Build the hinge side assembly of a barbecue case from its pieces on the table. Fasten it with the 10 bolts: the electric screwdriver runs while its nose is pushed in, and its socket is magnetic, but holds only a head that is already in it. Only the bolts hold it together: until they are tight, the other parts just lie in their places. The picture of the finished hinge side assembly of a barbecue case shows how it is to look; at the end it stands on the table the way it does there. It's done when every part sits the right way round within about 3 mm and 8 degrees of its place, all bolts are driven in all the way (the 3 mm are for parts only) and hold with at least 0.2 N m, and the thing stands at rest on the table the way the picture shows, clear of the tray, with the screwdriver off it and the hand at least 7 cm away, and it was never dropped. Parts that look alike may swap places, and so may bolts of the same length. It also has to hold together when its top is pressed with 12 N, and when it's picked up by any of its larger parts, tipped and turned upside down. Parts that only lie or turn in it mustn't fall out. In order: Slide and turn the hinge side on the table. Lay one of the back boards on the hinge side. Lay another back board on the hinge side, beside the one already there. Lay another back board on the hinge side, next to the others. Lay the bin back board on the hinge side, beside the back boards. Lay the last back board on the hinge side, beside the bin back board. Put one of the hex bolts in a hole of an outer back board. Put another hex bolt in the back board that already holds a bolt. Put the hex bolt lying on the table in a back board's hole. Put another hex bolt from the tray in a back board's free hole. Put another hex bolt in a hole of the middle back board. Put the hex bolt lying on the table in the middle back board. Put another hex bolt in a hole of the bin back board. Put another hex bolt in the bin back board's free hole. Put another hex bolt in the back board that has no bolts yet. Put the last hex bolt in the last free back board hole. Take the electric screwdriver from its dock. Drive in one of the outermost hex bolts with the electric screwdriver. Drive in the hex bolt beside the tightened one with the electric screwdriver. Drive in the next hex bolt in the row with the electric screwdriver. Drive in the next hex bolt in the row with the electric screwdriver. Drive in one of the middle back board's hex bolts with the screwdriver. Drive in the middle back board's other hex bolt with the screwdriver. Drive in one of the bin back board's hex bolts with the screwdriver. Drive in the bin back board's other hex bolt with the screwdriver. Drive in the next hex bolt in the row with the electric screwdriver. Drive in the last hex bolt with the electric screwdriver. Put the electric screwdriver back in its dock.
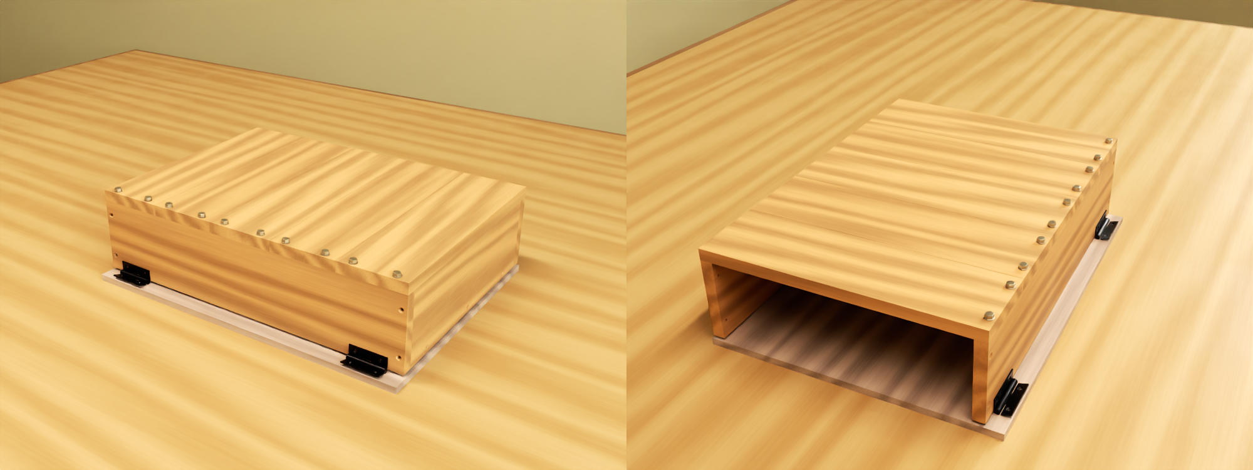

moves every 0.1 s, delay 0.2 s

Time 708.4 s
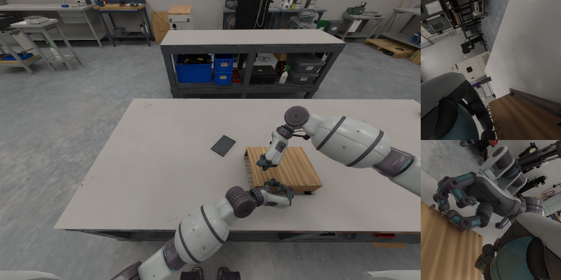C551 R555643335462591515460499408000t547580626i530552579m508550581e651582268 L578651314556524579419497559000t524456633i527427635m509445591e435656228 E500550

Lt500501500
hold
hold
hold
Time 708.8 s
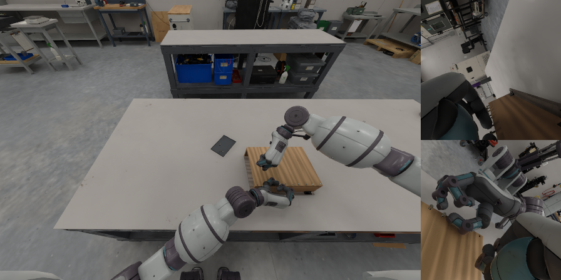C551 R555643335462591515460499408000t547580626i530552579m508550581e651582268 L578651314556524579419497559002t524458633i527426636m509445593e435656228 E500550

hold
hold
hold
hold
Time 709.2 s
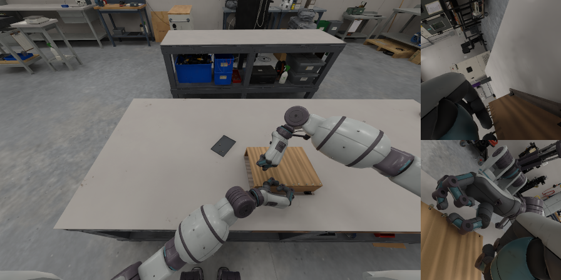C551 R555643335462591515460499408000t547580626i530552579m508550581e651582268 L578651314556524579419497559002t524458633i527426636m509445593e435656228 E500550

hold
hold
hold
hold
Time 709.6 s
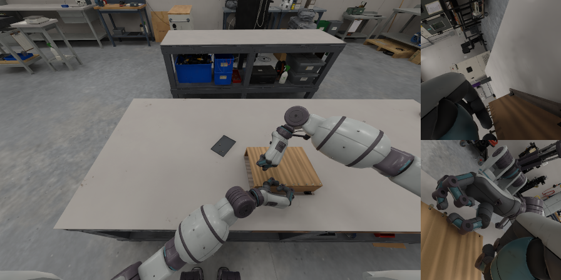C551 R555643335462591515460499408000t547580626i530552579m508550581e651582268 L578651314556524579419497559002t524458633i527426636m509445593e435656228 E500550

hold
hold
hold
hold
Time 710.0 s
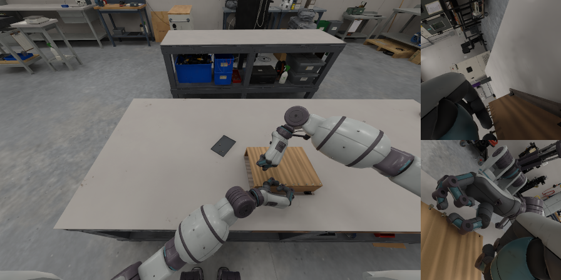C551 R555643335462591515460499408000t547580626i530552579m508550581e651582268 L578651314556524579419497559002t524458633i527426636m509445593e435656228 E500550

hold
hold
hold
hold
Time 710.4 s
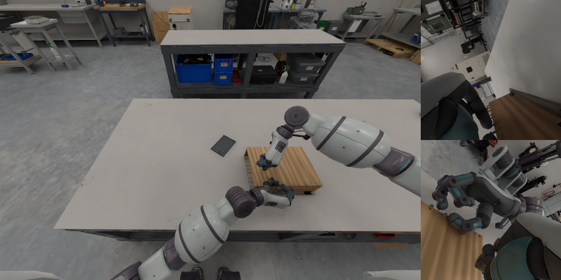C551 R555643335462591515460499408000t547580626i530552579m508550581e651582268 L578651314556524579419497559002t524458633i527426636m509445593e435656228 E500550

hold
hold
hold
hold
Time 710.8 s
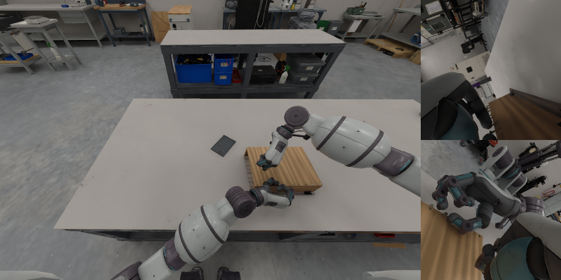C551 R555643335462591515460499408000t547580626i530552579m508550581e651582268 L578651314556524579419497559002t524458633i527426636m509445593e435656228 E500550

hold
hold
hold
hold
